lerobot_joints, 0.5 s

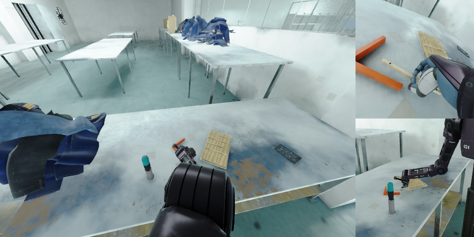R joints -11 21 43 69 -15 -62 95, 181 -591 29, 17 -11 -98, -57 -82 0, 0, tips 16 31 90, 16 46 92, 6 37 55, -8 35 49, -18 34 45. Torso joints 816. Base. Head -70 39. Camera 78 -84 789, 26 -73 -63, -94 -33 0
{"j1.pos": -11.0, "j2.pos": 21.0, "j3.pos": 42.8, "j4.pos": 69.4, "j5.pos": -14.8, "j6.pos": -61.9, "j7.pos": 94.9, "grip.pos": 0, "thumb_x.pos": 15.7, "thumb_y.pos": 31.0, "thumb_z.pos": 90.1, "index_x.pos": 16.2, "index_y.pos": 45.6, "index_z.pos": 91.6, "middle_x.pos": 5.8, "middle_y.pos": 36.7, "middle_z.pos": 54.9, "ring_x.pos": -8.0, "ring_y.pos": 34.9, "ring_z.pos": 49.4, "little_x.pos": -17.8, "little_y.pos": 34.3, "little_z.pos": 44.6, "t1.pos": 816.3, "forward.pos": 0.0, "left.pos": 0.0, "turn_left.pos": 0.0, "pan.pos": -70.5, "tilt.pos": 39.1}

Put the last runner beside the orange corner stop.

{"j1.pos": -10.8, "j2.pos": 21.7, "j3.pos": 41.9, "j4.pos": 65.0, "j5.pos": -14.9, "j6.pos": -57.2, "j7.pos": 94.5, "grip.pos": 0, "thumb_x.pos": 16.0, "thumb_y.pos": 34.4, "thumb_z.pos": 88.6, "index_x.pos": 16.3, "index_y.pos": 41.5, "index_z.pos": 89.9, "middle_x.pos": 5.8, "middle_y.pos": 36.7, "middle_z.pos": 54.9, "ring_x.pos": -8.0, "ring_y.pos": 35.0, "ring_z.pos": 49.3, "little_x.pos": -17.6, "little_y.pos": 34.3, "little_z.pos": 45.1, "t1.pos": 816.3, "forward.pos": 0.1, "left.pos": 0.0, "turn_left.pos": 0.0, "pan.pos": -70.4, "tilt.pos": 39.1}
